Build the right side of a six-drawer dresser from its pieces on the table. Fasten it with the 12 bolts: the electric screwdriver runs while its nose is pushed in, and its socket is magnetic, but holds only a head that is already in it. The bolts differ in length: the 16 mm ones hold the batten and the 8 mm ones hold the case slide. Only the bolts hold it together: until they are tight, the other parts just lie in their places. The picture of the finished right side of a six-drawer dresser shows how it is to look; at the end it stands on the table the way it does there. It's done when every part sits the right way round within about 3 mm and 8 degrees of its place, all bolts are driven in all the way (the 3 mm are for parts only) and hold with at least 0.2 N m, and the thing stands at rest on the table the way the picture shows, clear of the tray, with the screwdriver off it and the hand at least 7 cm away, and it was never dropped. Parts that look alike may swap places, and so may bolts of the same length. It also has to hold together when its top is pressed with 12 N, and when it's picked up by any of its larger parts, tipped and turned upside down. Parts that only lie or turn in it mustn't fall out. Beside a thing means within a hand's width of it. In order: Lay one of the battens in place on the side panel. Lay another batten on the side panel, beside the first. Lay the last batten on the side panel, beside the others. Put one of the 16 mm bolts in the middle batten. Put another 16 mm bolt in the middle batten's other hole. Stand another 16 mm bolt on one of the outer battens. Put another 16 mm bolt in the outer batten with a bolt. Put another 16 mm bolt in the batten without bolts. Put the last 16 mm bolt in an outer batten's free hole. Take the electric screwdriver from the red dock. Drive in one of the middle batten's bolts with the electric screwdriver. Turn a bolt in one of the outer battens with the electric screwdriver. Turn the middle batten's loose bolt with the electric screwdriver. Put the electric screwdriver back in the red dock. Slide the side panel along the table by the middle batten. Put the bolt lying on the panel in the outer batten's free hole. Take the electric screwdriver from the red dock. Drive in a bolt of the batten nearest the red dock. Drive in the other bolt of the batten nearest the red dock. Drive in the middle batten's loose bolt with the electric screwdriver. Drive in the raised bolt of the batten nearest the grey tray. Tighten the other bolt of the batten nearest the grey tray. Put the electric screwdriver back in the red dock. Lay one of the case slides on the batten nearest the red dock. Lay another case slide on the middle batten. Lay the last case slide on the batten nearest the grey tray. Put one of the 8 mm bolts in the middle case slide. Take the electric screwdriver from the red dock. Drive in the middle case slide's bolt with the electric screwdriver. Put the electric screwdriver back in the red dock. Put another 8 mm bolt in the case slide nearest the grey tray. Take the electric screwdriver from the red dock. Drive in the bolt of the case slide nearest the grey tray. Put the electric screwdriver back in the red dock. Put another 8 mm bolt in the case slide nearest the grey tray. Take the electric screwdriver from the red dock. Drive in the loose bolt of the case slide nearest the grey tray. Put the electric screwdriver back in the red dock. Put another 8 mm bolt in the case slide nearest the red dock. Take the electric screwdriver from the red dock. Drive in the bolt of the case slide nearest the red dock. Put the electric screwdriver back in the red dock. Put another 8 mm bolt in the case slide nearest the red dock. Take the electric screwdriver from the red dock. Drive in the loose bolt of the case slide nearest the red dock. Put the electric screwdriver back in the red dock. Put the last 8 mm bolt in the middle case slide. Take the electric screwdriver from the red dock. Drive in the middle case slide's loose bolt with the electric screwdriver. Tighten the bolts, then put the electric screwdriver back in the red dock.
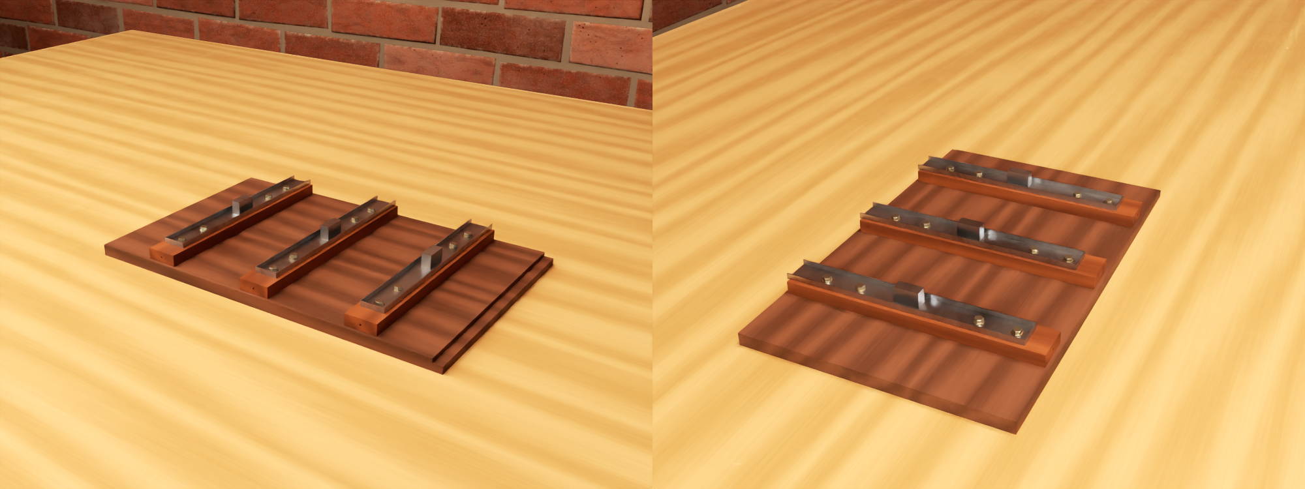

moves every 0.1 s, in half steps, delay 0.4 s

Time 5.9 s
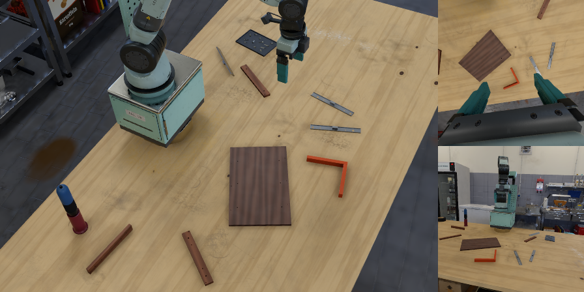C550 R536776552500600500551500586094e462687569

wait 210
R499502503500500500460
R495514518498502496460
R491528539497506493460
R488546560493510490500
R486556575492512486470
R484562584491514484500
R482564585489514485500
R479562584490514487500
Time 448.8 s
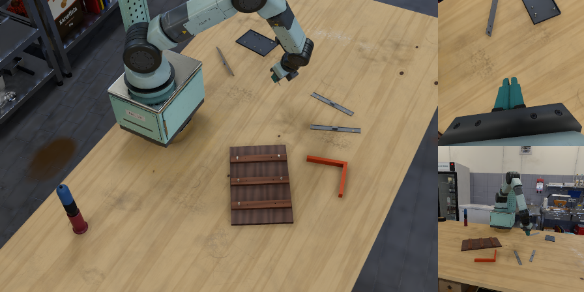C550 R530845614470585542581500559004e506725580

R512494396520534506500
R510496397520534506500
R507496391521536503500
R504496393521536503500
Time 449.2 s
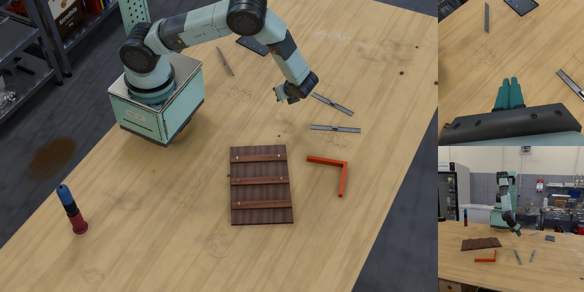C550 R532844591477577560593500536004e505728558

R504496388522538501500
R501498392522536501500
R499500393522536499500
R497502393522536499500
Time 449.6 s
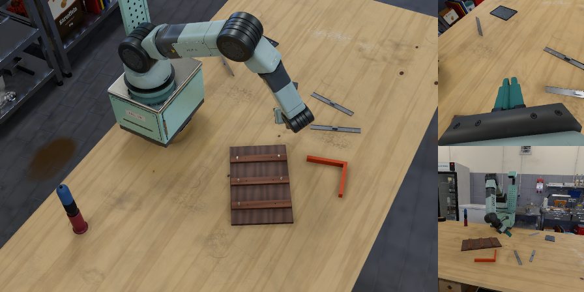C550 R534843569491566575599500512004e500732538

R497502392523538496500
R496502390522538494500
R497504387521538493500
R498504389522538490500
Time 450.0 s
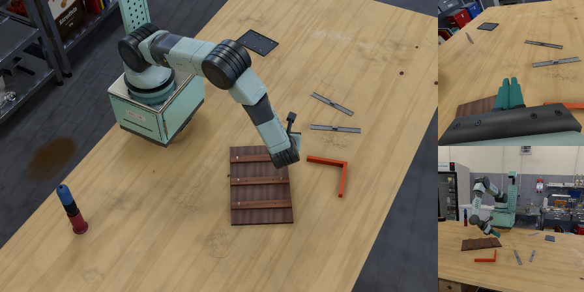C550 R534842547512553584599500485004e491740519

R495508388521538488500
R493510389519538489500
R492514400517536490500
R493516413515532489500
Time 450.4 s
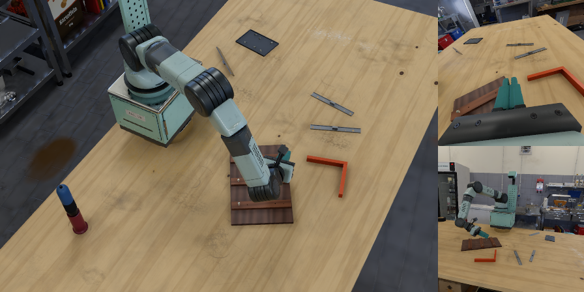C550 R533843524537539584592500460004e479749505

R493522437511524491500
R494530452507518492500
R496532477505510496500
R498530492
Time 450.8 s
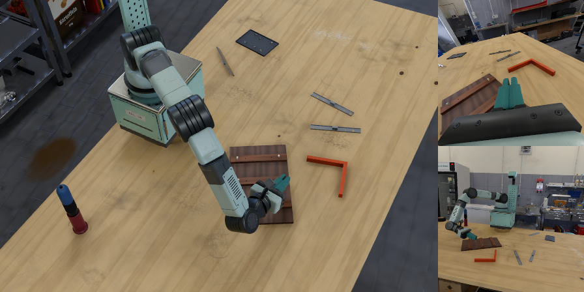C550 R531845502560524576578501438004e466762495

R500518500
hold
hold
hold
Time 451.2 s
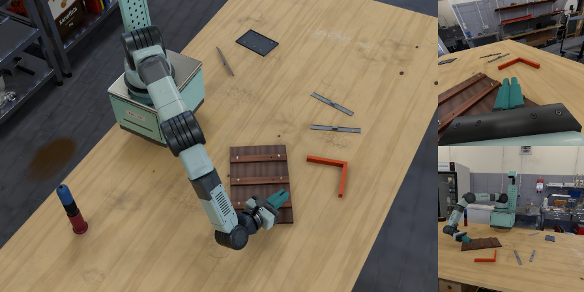C550 R529851494569518570571500430004e460774492

hold
hold
hold
hold
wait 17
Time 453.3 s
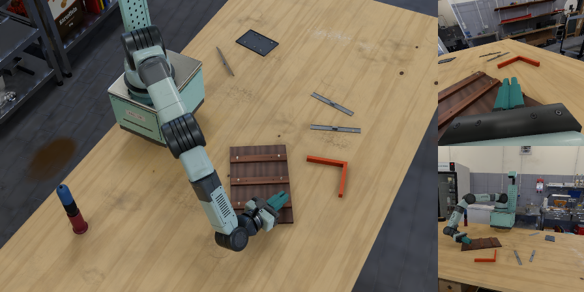C550 R529852494569518570571500430004e460776492

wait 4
R500502500
R501506502
R501508502
R500506500
R499504498
R500504500
R500504500
R500504500
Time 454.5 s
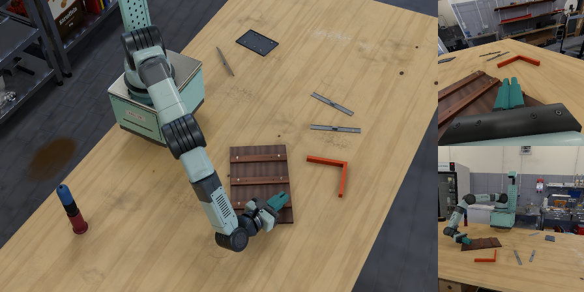C550 R530854494569518570571500430004e460777492

R500506500
R500506500
R500506500
hold
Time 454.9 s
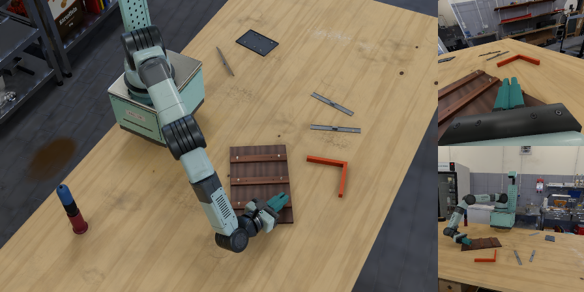C550 R529854494569518570571500430004e460778492

hold
hold
hold
hold
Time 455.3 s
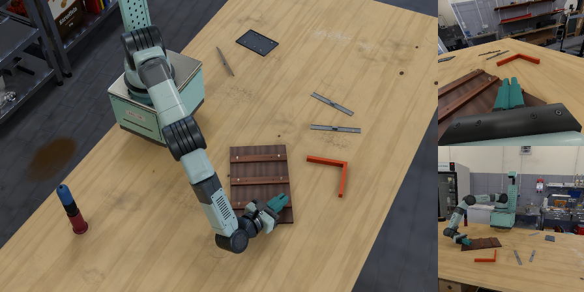C550 R529856494569518570571500430004e461779492

hold
hold
hold
hold
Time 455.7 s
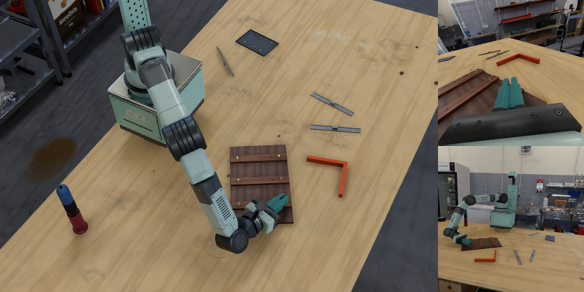C550 R529856494569518570571500430004e461779492

hold
hold
hold
hold
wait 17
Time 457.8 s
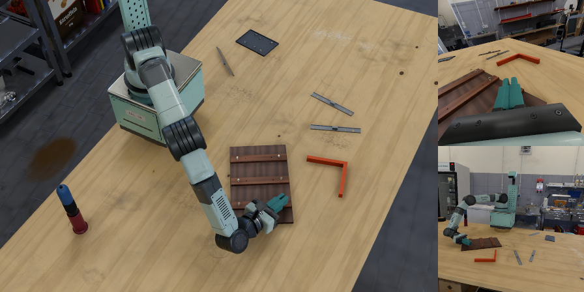C550 R529856494569518570571500430004e461779492

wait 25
R500500500500500500514
R500500500500500500509
hold
hold
hold
hold
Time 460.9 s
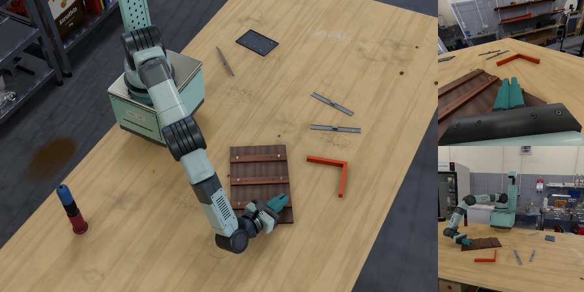C550 R529856494569518570571500430004e461779492

R500498500
R498482501
R496464500498500501540
R479454497495496504540
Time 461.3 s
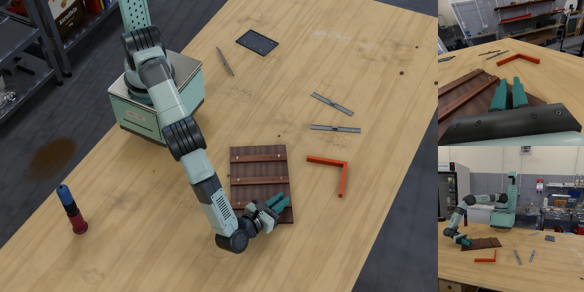C550 R529856494569518570571500430013e461779492

R458452495493492508540
R433446493488488512540
R415442493484484514530
R403440489482482515500
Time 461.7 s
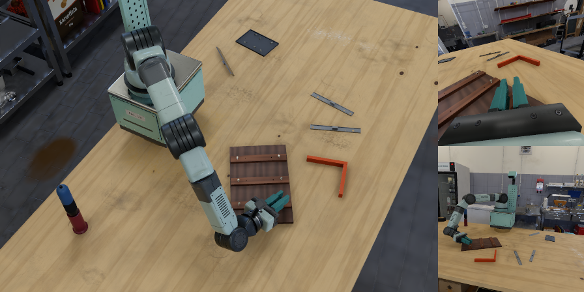C550 R529852494569518570571500430013e460775492

R396444488481482515500
R396448488478482514500
R394450489478480514500e485414525
R394454489478480514500
